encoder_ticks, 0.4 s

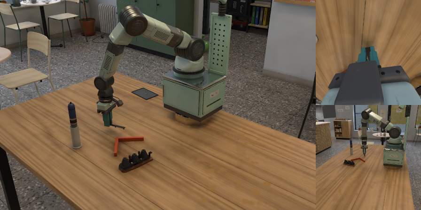R joints 7 56 -23 112 53 24 -1, 394 -217 48, 0 0 -100, -94 -33 0, 13. Camera 1294 985 883, -65 -62 -45, -69 73 -1
2126,2682,1782,3320,2657,2322,2036,13

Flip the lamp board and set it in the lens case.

1975,2628,1740,3308,2569,2384,2060,12
